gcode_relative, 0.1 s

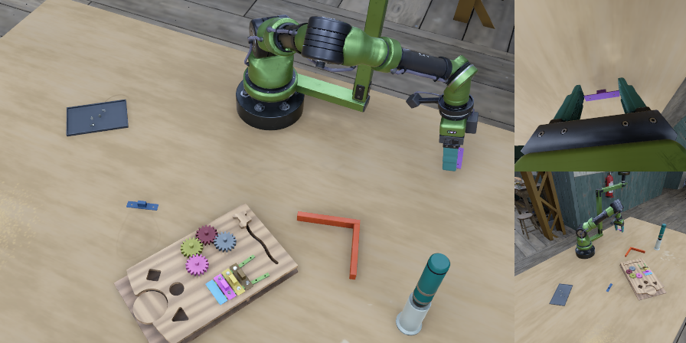R 15 450 50, 2 21 -98, -100 -9 -4, 64. Camera 936 397 993, -57 -26 -78, -42 91 0

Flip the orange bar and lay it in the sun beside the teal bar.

G91 G1 X11.6 Y-6.4 Z7.5 A-5.2 B-3.2 C3.6 S53.7
